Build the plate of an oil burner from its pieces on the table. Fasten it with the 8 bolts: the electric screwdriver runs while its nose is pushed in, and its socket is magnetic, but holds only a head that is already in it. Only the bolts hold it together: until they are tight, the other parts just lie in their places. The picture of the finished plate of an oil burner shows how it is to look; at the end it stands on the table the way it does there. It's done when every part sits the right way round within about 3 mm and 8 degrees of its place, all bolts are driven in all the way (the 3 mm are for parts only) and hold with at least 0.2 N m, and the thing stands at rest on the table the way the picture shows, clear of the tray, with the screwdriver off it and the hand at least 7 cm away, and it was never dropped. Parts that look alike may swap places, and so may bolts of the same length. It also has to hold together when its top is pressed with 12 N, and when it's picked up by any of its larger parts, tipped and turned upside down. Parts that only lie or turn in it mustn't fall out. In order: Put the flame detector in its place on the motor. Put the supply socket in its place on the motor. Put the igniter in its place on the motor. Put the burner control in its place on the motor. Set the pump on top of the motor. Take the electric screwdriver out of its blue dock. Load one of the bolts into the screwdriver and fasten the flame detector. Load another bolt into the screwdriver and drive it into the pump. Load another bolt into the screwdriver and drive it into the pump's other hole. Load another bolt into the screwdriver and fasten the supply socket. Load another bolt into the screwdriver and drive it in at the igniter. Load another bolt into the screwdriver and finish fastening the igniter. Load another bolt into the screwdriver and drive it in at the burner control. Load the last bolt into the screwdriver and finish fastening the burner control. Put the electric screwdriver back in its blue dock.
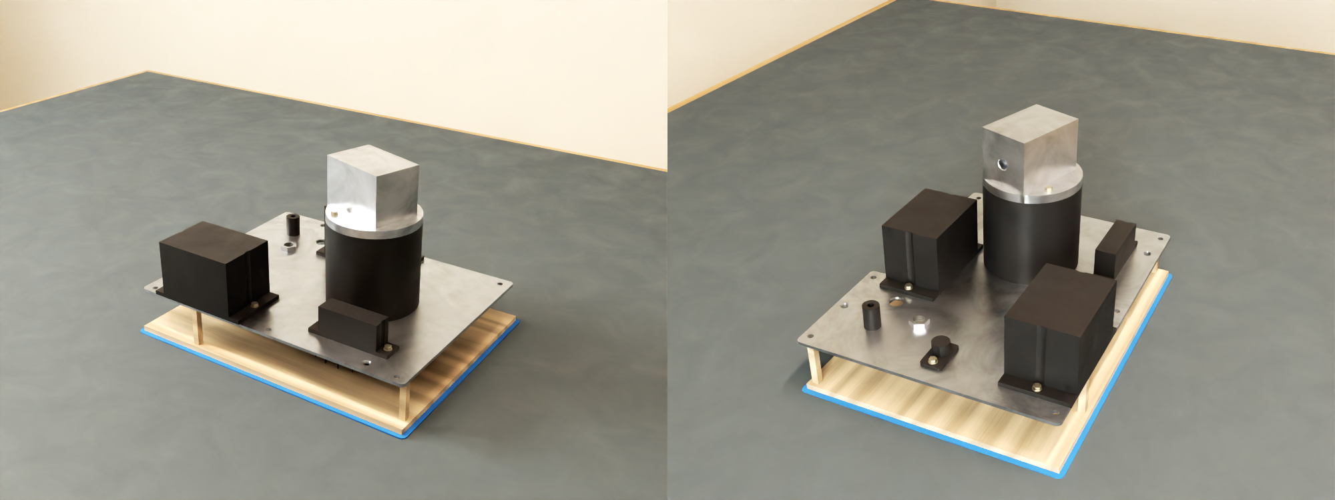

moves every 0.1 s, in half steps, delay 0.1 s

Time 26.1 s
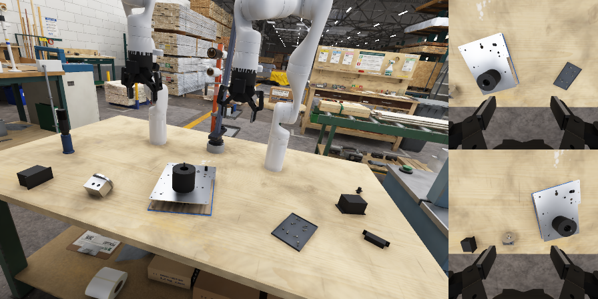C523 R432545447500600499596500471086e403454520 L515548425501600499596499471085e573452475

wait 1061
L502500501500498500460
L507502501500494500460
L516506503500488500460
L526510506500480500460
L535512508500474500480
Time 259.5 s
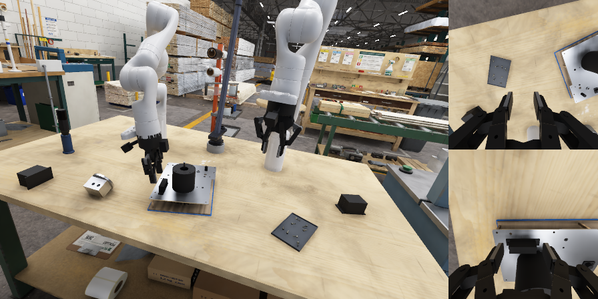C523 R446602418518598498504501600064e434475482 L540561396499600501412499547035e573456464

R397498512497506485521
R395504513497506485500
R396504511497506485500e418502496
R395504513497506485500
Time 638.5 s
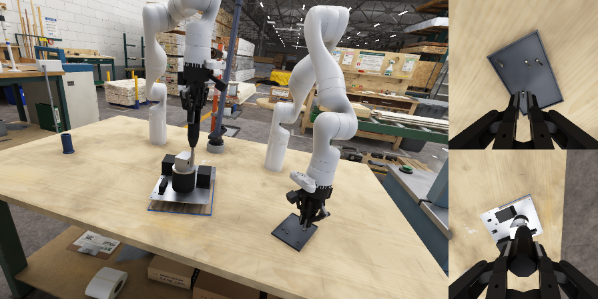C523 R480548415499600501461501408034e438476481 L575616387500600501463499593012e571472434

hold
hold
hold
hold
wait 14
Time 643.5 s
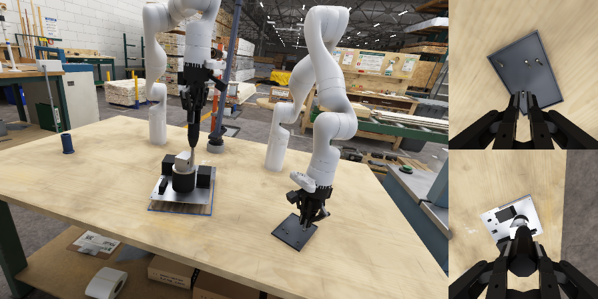C523 R480548415499600501461501408034e438476481 L575616387500600501463499593012e571472434

hold
hold
hold
hold
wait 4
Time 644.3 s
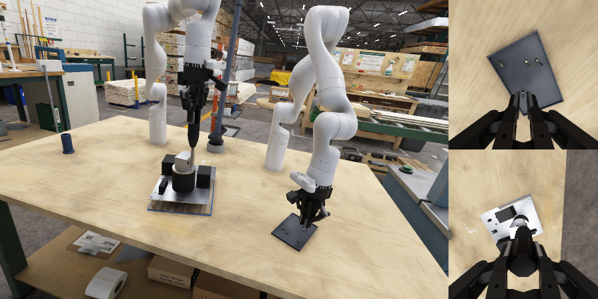C523 R480548415499600501461501408034e438476481 L575616387500600501463499593012e571472434

hold
hold
hold
hold
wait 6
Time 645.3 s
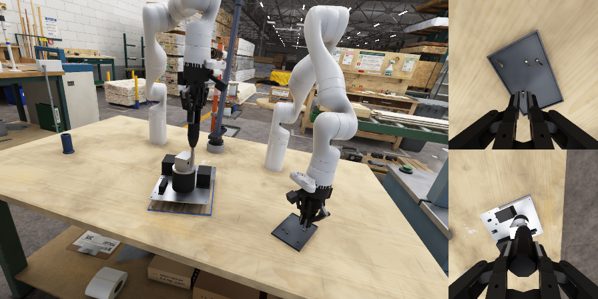C523 R480548415499600501461501408034e438476481 L575616387500600501463499593012e571472434

hold
hold
hold
hold
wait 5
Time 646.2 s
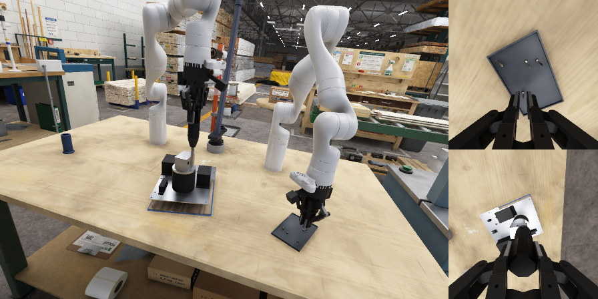C523 R480548415499600501461501408034e438476481 L575616387500600501463499593012e571472434

hold
hold
hold
hold
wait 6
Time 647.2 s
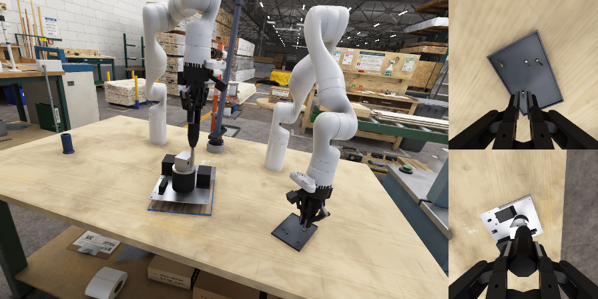C523 R480548415499600501461501408034e438476481 L575616387500600501463499593012e571472434

hold
hold
hold
hold
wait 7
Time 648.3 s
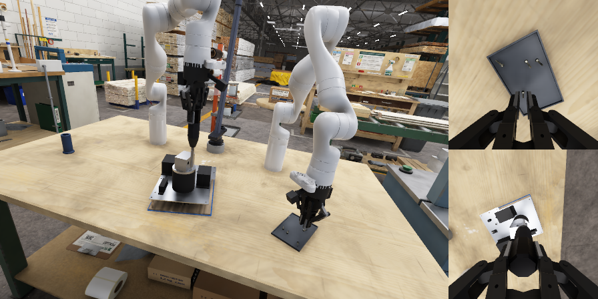C523 R480548415499600501461501408034e438476481 L575616387500600501463499593012e571472434

hold
hold
hold
hold
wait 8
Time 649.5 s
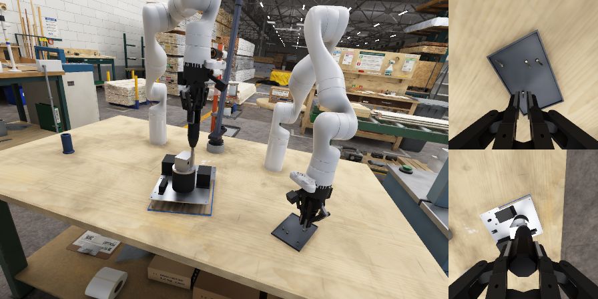C523 R480548415499600501461501408034e438476481 L575616387500600501463499593012e571472434

hold
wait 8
L500502500
R497498500 L500506500
R496498502 L500512500
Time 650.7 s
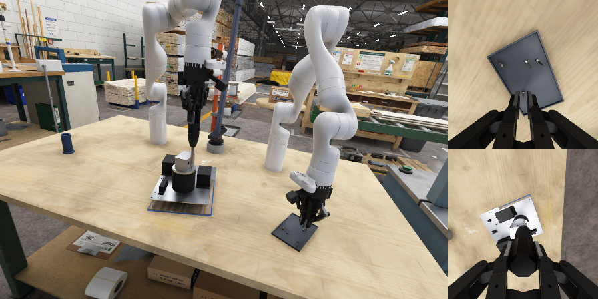C523 R480548416499600501461501408034e438476481 L575616387500600501463499593012e571473434

R495500503 L497518500500502500500
R496500502 L497520500
R496500502 L498518499
L501514498
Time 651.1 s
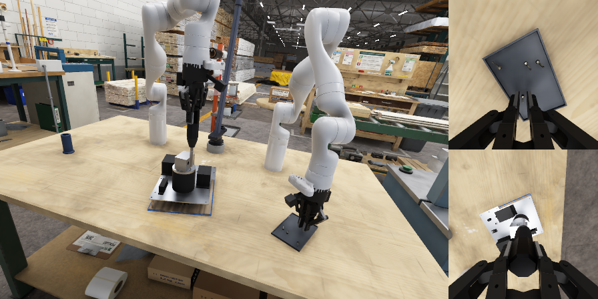C523 R480549416499600501461501408034e437475482 L574620387500600501464499593012e571475431

L500510500
R500500500 L500506500
hold
R498502499
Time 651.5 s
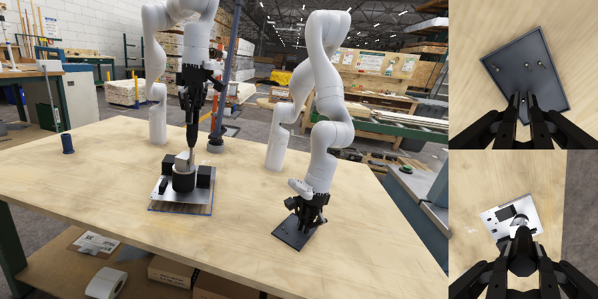C523 R479549416499600501461501408034e436475482 L575622387500600501464499593012e571476430

L500500500500500500494
hold
hold
hold
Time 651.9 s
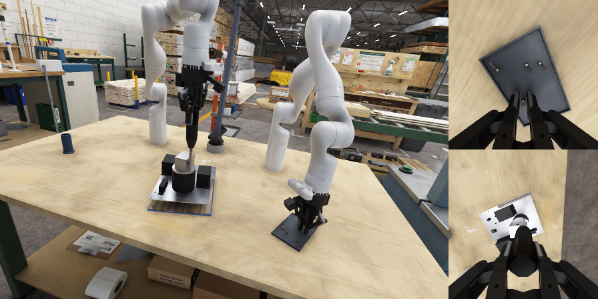C523 R479549416499600501460501408034e436475482 L575622387500600501464499593006e571476430

hold
R499498502
R497498503
R498496499
